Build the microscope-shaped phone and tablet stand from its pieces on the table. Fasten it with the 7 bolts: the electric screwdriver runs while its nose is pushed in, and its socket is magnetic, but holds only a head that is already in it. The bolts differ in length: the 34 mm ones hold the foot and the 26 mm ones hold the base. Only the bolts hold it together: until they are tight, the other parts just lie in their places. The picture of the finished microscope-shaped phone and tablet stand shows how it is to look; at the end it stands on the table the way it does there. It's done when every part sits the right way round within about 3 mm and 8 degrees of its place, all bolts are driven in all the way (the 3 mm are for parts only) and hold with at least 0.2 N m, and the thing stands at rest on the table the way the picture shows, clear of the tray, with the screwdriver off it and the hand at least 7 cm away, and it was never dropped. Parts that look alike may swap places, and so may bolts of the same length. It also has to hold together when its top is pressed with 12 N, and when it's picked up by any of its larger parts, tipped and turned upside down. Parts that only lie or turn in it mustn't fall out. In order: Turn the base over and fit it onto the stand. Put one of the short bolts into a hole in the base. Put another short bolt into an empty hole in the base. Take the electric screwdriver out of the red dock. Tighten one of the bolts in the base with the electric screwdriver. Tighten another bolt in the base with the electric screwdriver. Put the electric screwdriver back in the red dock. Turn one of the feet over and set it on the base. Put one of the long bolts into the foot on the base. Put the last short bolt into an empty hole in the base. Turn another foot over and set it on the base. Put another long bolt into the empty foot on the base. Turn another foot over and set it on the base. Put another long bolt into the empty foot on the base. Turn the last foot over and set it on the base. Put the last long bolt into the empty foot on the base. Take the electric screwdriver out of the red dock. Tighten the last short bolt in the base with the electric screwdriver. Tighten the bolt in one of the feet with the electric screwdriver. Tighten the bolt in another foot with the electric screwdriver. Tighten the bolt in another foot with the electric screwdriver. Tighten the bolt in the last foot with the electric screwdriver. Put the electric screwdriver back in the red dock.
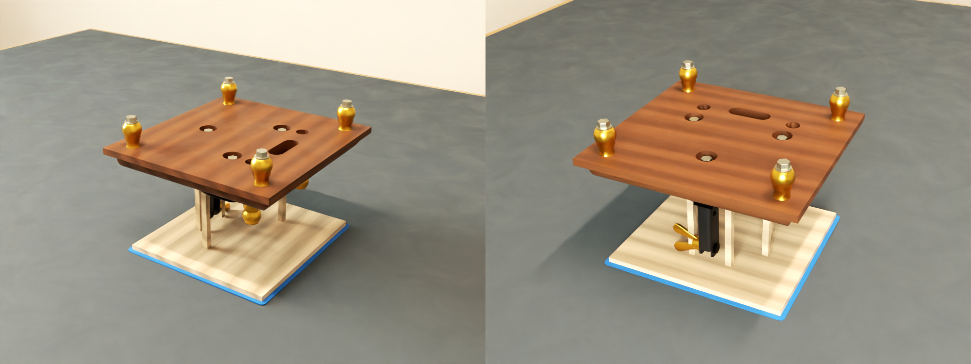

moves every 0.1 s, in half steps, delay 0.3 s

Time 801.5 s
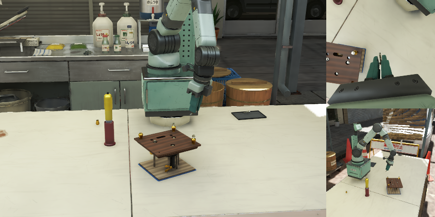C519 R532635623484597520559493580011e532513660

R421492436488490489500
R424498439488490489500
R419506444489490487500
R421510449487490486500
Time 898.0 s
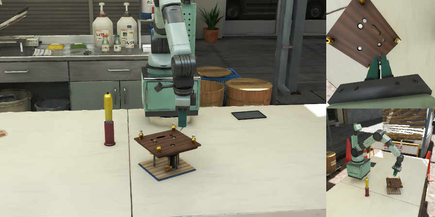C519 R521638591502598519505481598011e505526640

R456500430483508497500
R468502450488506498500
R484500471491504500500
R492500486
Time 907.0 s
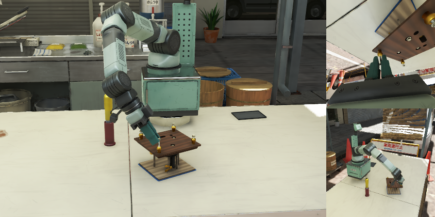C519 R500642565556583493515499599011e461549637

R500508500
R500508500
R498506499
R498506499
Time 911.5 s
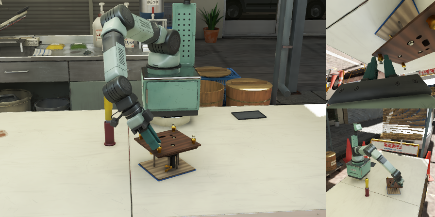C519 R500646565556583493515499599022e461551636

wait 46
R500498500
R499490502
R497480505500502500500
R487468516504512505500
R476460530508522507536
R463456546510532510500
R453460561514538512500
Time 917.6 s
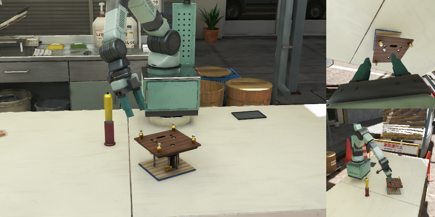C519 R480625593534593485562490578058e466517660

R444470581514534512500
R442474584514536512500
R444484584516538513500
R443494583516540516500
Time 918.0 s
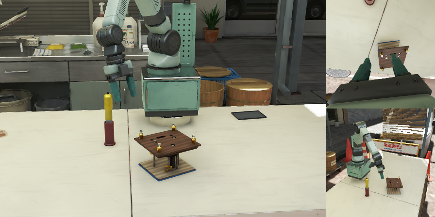C519 R469617609522597486580490560058e473506672

R444508581516540516500
R450520573515538515500
R463524555512530511500
R475522537510522508500
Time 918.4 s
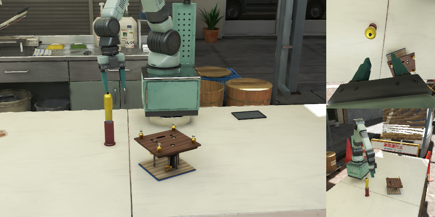C519 R457614627509599492594494533058e480499681

R485518524506514506500
R493510512503508504500
R497504505
hold
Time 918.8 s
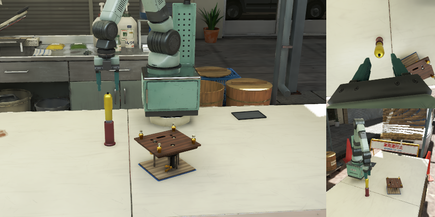C519 R449619638501600499599499513058e481499682

hold
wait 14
R500508500
R500518500
R502538501
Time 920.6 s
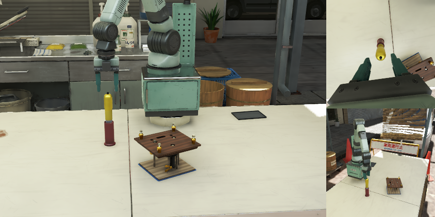C519 R449620639500600499599500511058e481499681

R502558501
R503568499
R501566498
R501556498
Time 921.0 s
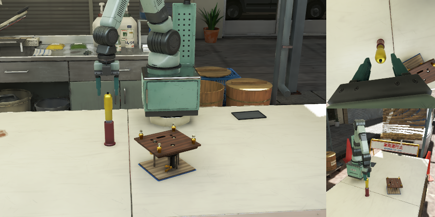C519 R449626639500600499599500511058e479501679

R500538500
R500522500
R500510500
hold
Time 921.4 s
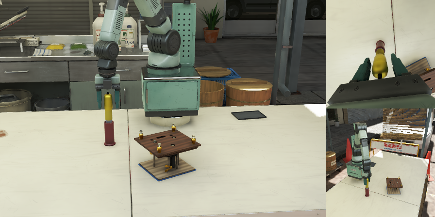C519 R449639638500600499599500511058e472507670

hold
R500498500500500500460
R500498500500500500460
R500500500500500500460
R500500500500500500460
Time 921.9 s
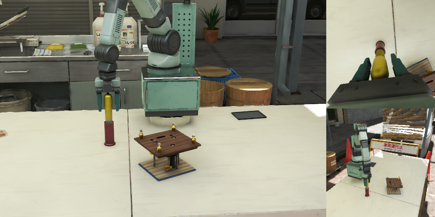C519 R449641638500600499599500511058e471509668

R502500501500500500465
hold
hold
hold
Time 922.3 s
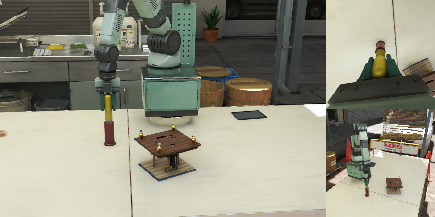C519 R449641638499600499599501511035e471509668

R502500501
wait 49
R502496501
R502486501
R502466501
R497440501
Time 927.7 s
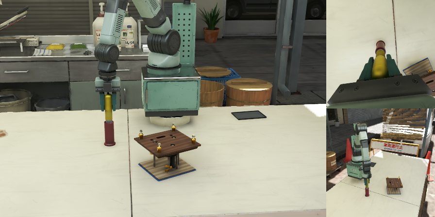C519 R449641638499600499599501511035e471509668

R496422500
R497416501
R503416495
R510422483500504500500
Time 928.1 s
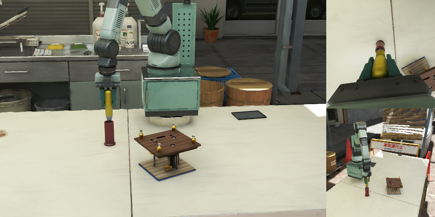C519 R449634639500600499599500511035e474505673

R523430467500508500500
R537446454500514500500
R547460444500516500500
R556468433500516500500
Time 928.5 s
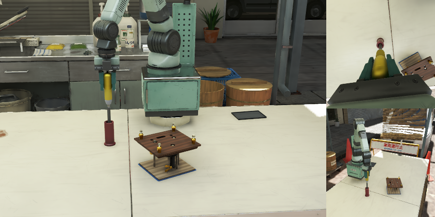C519 R450617637500600499600500510035e482498683

R561470427500514500500
R559476427500514500500
R557478431498514499500
R559480430498514499500
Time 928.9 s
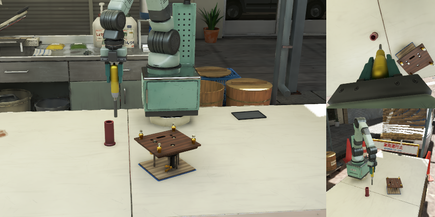C519 R459607626499600500600501499035e488497683

R563484428500514500500
R560490428500514500500
R556498428498514499500
R556510428498514499500
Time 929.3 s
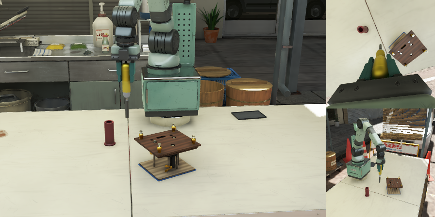C519 R472603611500600499599500489035e492499676

R554522432500514500500
R548530442500514500500
R539534455498512499500
R527532467498510499500
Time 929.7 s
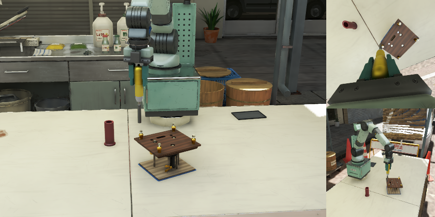C519 R484602595500600499598500478035e495504666

R516524479500506500500
R508512490
R505504496500502500500
R501500498
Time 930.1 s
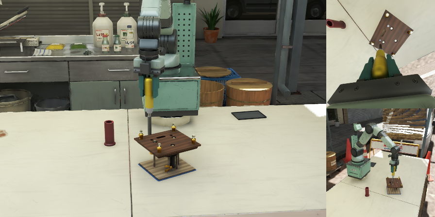C519 R493609585500600499595500469035e498510656

hold
hold
hold
hold
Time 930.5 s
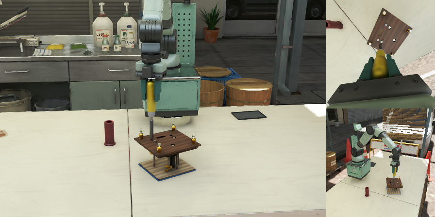C519 R494611584500600499595500468035e499511654

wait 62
R501498503
R504500505
R509502505
R510502506
R508502507
R508502507
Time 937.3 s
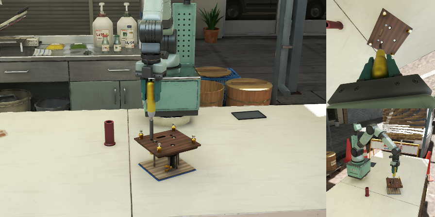C519 R495612584500600499595500468035e499511655

R509502505
R508502502
R504504500
R502506501
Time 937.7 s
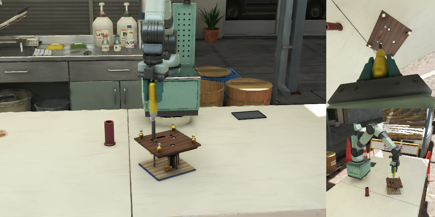C519 R496613586500600499595500468035e499511655

R500506500
R500504500
R500504500
R499504502
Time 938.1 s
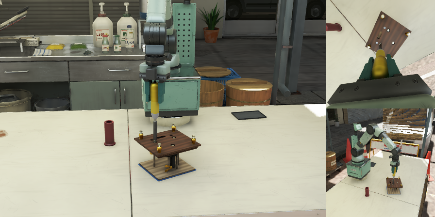C519 R498614586500600499595500468035e500511655

R500498500
hold
hold
hold
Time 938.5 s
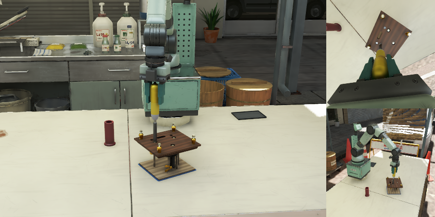C519 R497615586499600499595500468035e500511654

hold
hold
hold
hold
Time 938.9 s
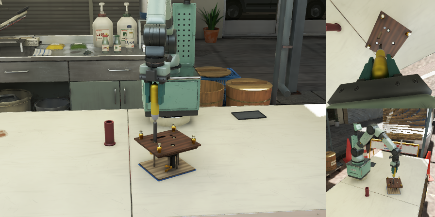C519 R498614586500600499595500468035e500511654

hold
R500504500
R500508500
R500512500
R500512500
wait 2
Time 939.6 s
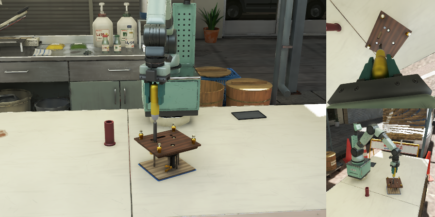C519 R498615586500600499595500468035e500511654

R500510500
hold
R500506500
R500508500
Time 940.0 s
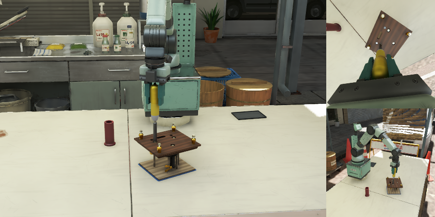C519 R497615586500600500595500468035e500512654

hold
R500508500
R500508500
R500510500
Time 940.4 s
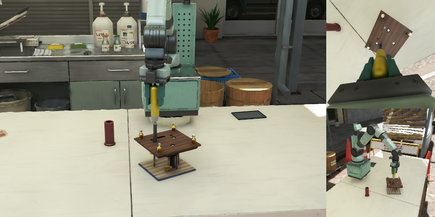C519 R498616586500600500595500468035e500512653

hold
hold
R500510500
hold
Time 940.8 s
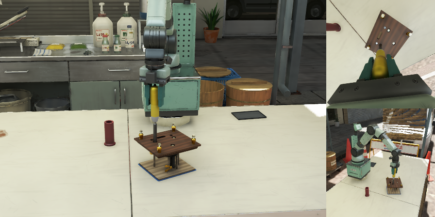C519 R497617586500600500595500468035e500512653

hold
hold
hold
R500510500
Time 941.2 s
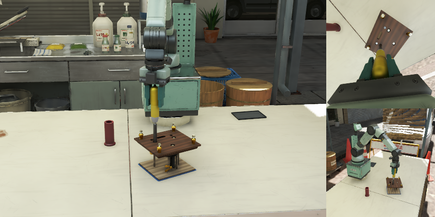C519 R497617586500600500595500468035e500512653

hold
hold
hold
R500510500
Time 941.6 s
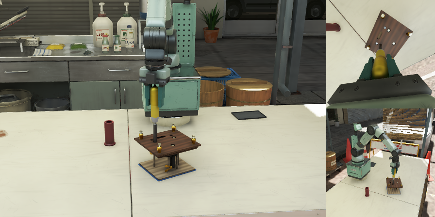C519 R497617586500600500595500468035e500512653

hold
hold
hold
hold
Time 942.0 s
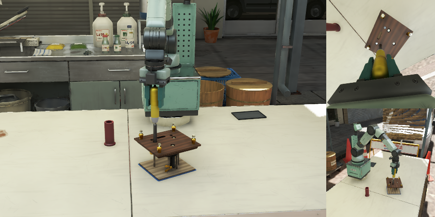C519 R497617586500600500595500468035e500512653

R500510500
hold
hold
hold
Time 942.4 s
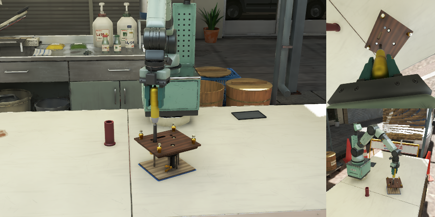C519 R497617586500600500595500468035e500512653

hold
R500510500
hold
hold
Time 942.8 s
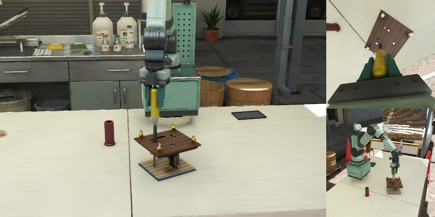C519 R497618586500600500595500468035e500512653

hold
hold
hold
R500510500
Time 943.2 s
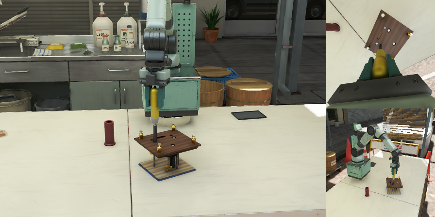C519 R497618586500600500595500468035e500513653

hold
hold
hold
hold
